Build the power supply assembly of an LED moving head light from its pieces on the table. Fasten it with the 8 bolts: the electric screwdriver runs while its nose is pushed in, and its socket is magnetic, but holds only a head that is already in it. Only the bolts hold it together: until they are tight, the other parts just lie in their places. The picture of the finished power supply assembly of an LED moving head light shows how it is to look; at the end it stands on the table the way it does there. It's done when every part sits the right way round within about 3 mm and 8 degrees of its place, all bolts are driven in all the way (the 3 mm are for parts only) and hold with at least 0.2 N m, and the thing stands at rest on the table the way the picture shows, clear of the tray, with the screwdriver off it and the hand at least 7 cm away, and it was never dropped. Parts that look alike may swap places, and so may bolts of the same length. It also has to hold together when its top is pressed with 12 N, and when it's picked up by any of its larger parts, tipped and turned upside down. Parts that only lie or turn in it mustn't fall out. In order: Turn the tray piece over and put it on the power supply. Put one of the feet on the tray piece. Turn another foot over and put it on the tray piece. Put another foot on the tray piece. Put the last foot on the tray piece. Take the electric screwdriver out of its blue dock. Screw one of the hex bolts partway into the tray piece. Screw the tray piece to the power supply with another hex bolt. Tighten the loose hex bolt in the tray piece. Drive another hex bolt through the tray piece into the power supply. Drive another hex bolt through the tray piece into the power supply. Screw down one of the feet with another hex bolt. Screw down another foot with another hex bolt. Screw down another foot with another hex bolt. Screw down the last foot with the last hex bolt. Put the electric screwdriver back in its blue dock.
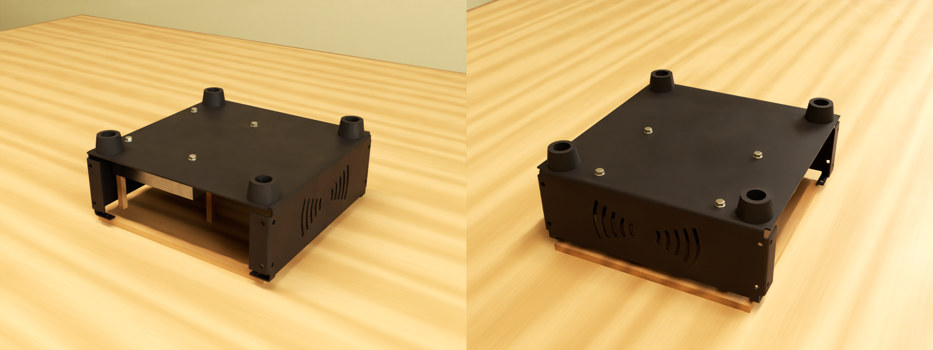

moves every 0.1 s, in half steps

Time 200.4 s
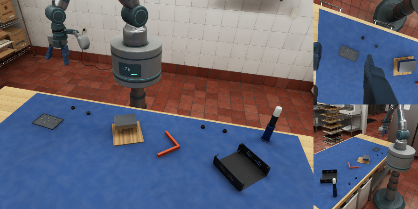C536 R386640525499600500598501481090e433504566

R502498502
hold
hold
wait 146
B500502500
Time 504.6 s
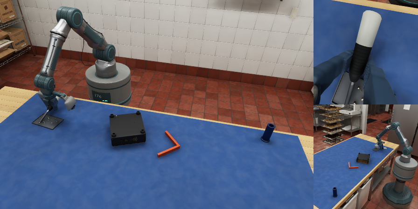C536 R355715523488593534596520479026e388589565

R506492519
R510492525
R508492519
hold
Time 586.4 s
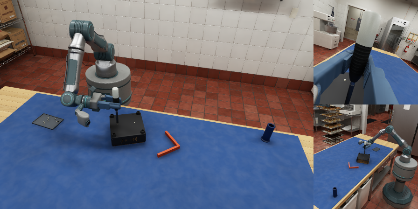C536 R466667473599501489489500401026e407600549

hold
hold
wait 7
R498498504
R498500504
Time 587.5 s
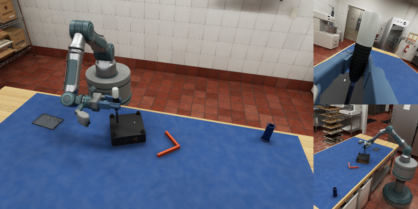C536 R466667473599501489489500401026e407600549

hold
R500496502
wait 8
R500494502
R500492502
hold
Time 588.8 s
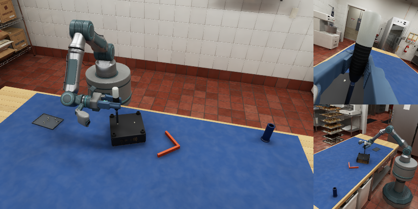C536 R466666473599502489489500401026e407600549

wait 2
R498498504
R498500504
hold
R500500502
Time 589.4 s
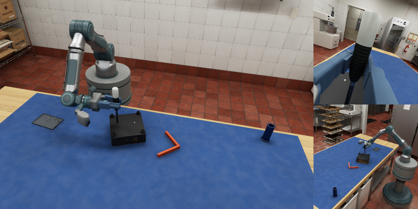C536 R466667473599502489489500401026e407600549

R500500502
R500496502
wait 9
R500494502
R500492502
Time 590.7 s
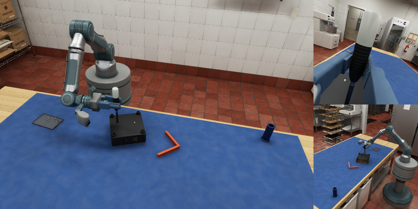C536 R466667473599502489489500401026e407600549

R498494502
hold
R498498502
hold
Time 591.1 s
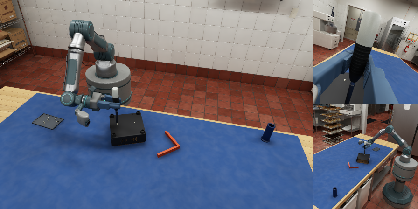C536 R466667473599502489489500401026e407600549

R498500502
hold
hold
R500498504
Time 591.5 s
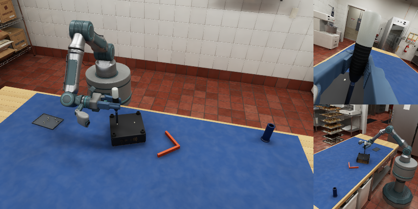C536 R466667473599501489489500401026e407601549

R500500504
hold
R500500502
hold
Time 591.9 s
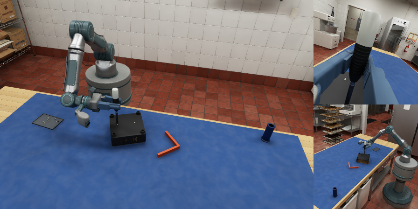C536 R466668473599502489489500401026e407601548

R500500502
hold
R500498502
R500498502
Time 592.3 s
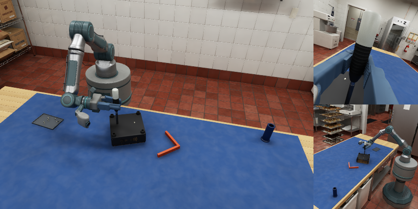C536 R466669473599502489489500401026e407601548

hold
R500500502
hold
R500496502
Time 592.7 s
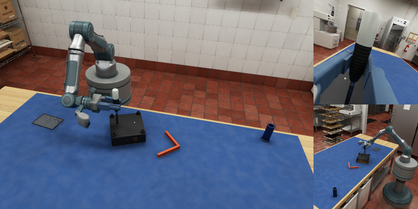C536 R466669473599502489489500401026e407601548

hold
hold
hold
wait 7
R500498502
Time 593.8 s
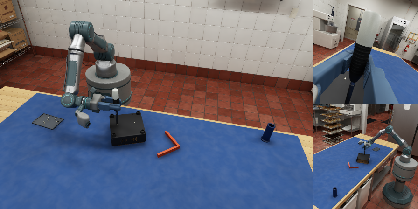C536 R466669473599502489489500401026e407601548

R500500502
R500504502
R500506502
R500506502
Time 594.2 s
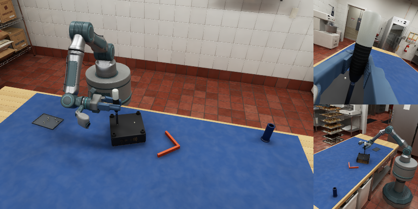C536 R466669473599502489489500401026e407602548

hold
hold
R500504502
hold
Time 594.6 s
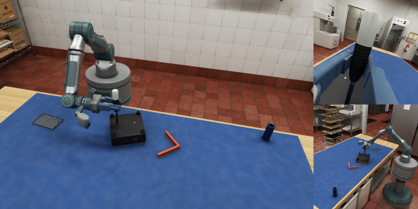C536 R466670473599502489489500401026e407602547

hold
hold
hold
hold
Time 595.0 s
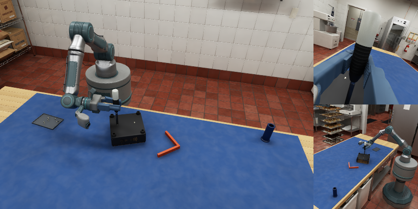C536 R466670473599502489489500401026e407602547

R500504502
hold
R500504504
hold
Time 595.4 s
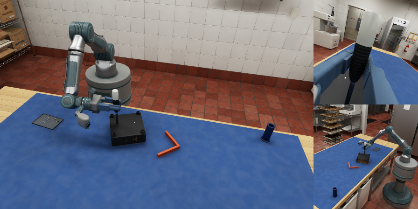C536 R466670473599501489489500401026e407602547

hold
hold
hold
hold
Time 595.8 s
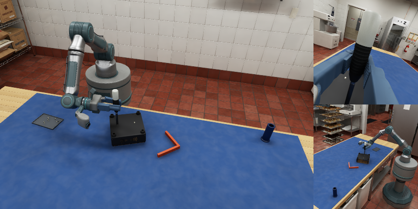C536 R466670473599501489489500401026e407602547

hold
R500504502
hold
hold
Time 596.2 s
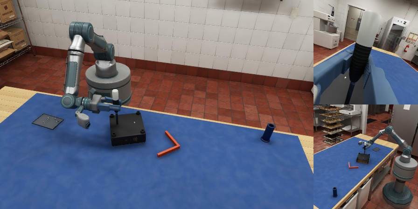C536 R466670473599501489489500401026e407602547

hold
hold
R500504504
hold
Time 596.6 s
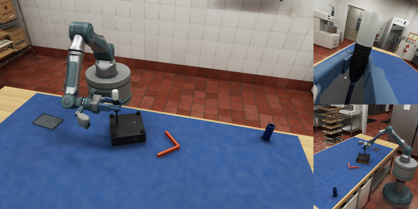C536 R466670473599501489489500401026e407602547

R500504502
R500504502
hold
hold
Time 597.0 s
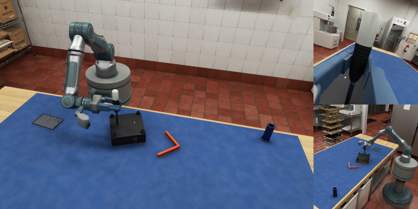C536 R466670473599501489489500401026e407602547

hold
R500504502
R500506502
hold
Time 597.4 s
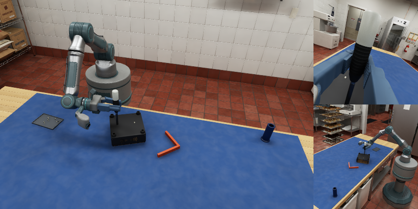C536 R466670473599501489489500401026e407603547

hold
hold
hold
hold
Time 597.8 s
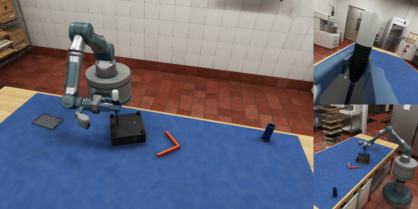C536 R466670473599501489489500401026e407603547

hold
hold
R502506502
hold
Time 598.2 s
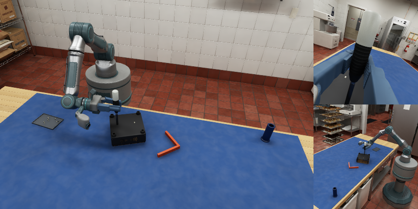C536 R466671473599502489489500401026e407603547

R500504502
R500504502
hold
hold
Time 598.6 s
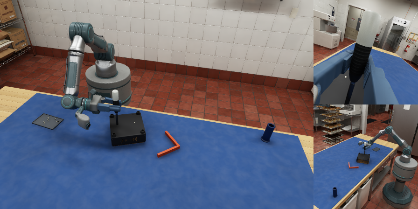C536 R466671473599502489489500401026e407603547

hold
hold
hold
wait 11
R500500502
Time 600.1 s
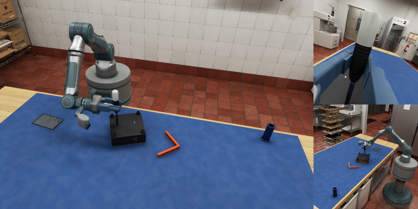C536 R466671473599502489489500401026e407603547

R500494502
R500486502
R502480504
R504466504
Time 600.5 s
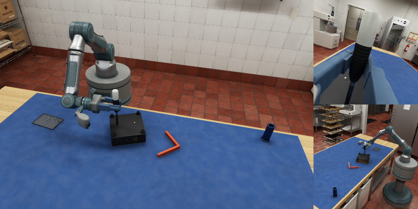C536 R466669473599502489489500401026e407601548

R504460504
R502470502
R500484500
hold
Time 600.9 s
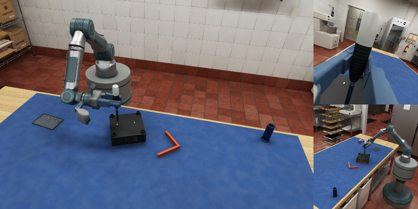C536 R467663473599502489489500401026e407598550

R500496502
hold
hold
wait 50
R496496504
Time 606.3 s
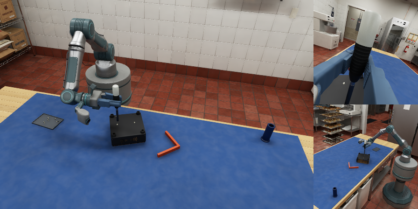C536 R467663473599502489489500401026e407598550

R476496504500504500500
R451494505500510500500
R425494507500518500500
R407496509500522500500
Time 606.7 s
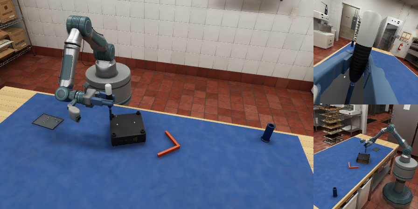C536 R457663473598502481481500402026e403596553

R397496510500524500500
R394494512500524500500
R394494512500524500500
R394496512500524500500
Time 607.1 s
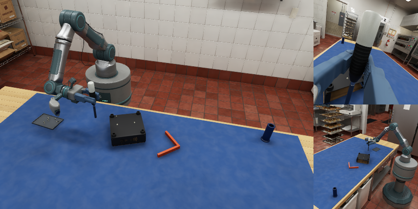C536 R435663476593501464464500407026e393591560

R395498510502524500500
R395498510502524502500
R395496510500524502500
R395498510500524500500
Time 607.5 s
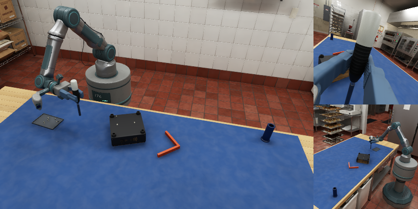C536 R409663478584502445445500416026e383589566

R397502510500524500500
R396504512502524500500
R396508512502524502500
R398516512502524502500
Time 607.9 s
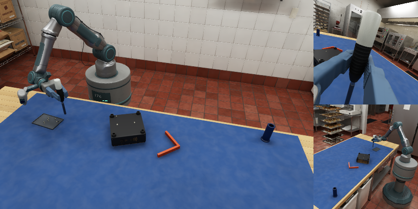C536 R386665481573503432432500427026e374588572

R402528512502524502500
R404536513502524500500
R406540513500522500500
R410544511500522502500
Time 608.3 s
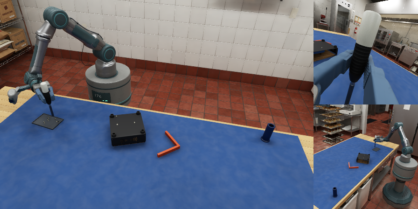C536 R365673483561503420420500439026e365593574

R412546511502522502500
R419544510502520500500
R435534508502516500500
R455524506502512500500
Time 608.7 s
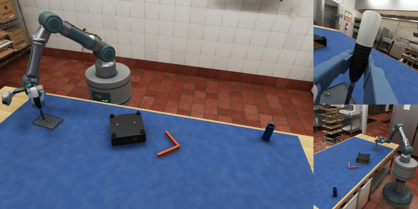C536 R349682485550504413413500450026e355599575

R478510504
hold
hold
hold
hold
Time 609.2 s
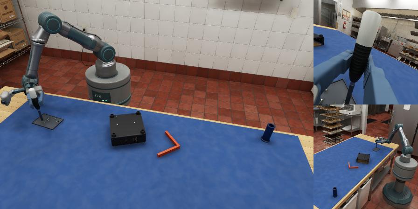C536 R347683485548505412412500452026e354600576

hold
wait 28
R506496505500494500500
R515496514500484502500
R520494518500478502500
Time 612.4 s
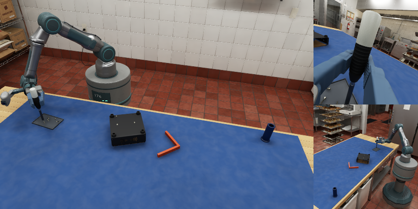C536 R349683487555505416416500445026e353601576

R519492516500478500500
R515494512500484500500
R507496507500492500500
hold
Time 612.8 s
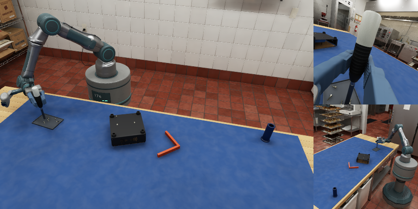C536 R351683489562505422422500438026e352602575

hold
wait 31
R508498505
R513500507
R515502510
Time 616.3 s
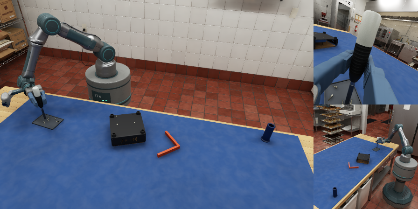C536 R352683489562505422422500438026e352602575

R515504510
R509502507
R506500505
hold
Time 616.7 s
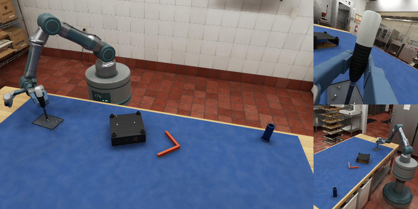C536 R354684491562505422422500438026e353602575

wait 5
R502496500
R504496498
R504498498
R504500500
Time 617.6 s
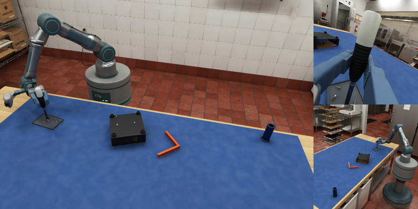C536 R354685490562505422422500437026e353602575

hold
R504500500
hold
R504500500
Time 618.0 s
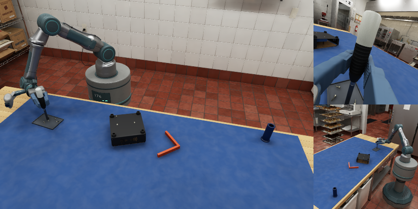C536 R355685490562505422422500438026e353602574

R504500500
R504500500
R504500500
R502496502
R502496502
hold
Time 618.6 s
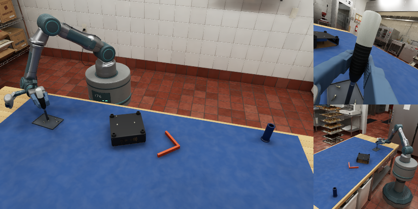C536 R355686490562505422422500437026e353603574

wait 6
R504498500500498500500
R508498501500496500500
R516500498500488500500
R531500493500478500500
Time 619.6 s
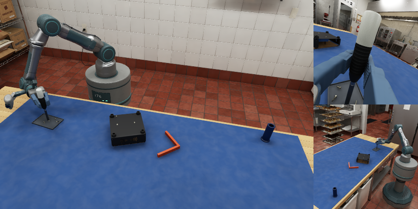C536 R356686490566505425425500434026e352604573

R541500490500472500500
R545498488498468500500
R545498490498468498500
R545498490498468498500
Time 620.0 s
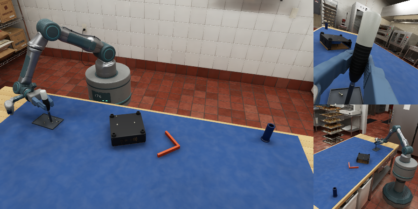C536 R364686487581505441441500419026e354608567

R543498492500470500500
R537498494500474500500
R526498497498480500500
R514498499
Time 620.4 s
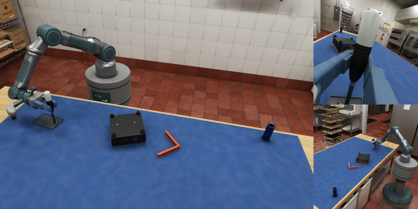C536 R372686485591505458458500409026e355613561

hold
hold
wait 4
R502496502
R502488500
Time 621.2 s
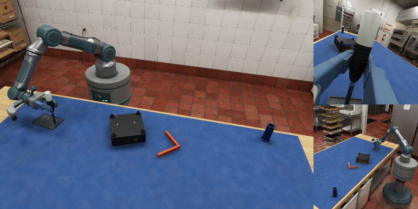C536 R372686485591505459459500409026e356613561

R506478501500498502500
R517480508497490512500
R531490515492482523500
R540500524489472533500
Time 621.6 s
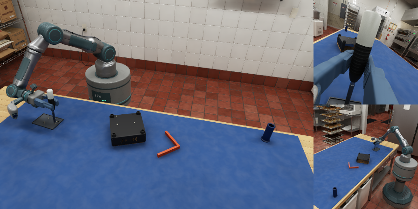C536 R374684486592510463463496407026e358610562

R545508533486464539500
R542514538484462541500
R536516542482460538500
R527518547482458534500
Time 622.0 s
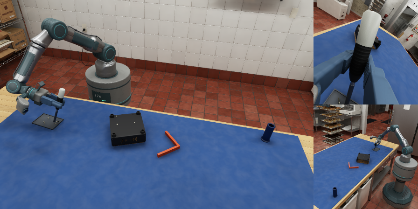C536 R383687494593536487496477403026e366603561

R521520550483456532500
R513524550483456532500
R507524549483454530500
R501526548483452528500
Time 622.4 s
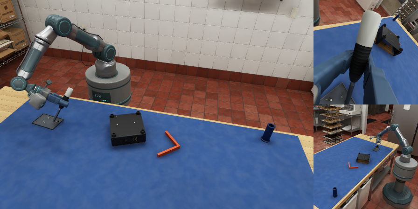C536 R386692504582556510534467412026e373599562

R495526548483452526500
R487526549483452524500
R477524548483450524500
R470522543484448522500
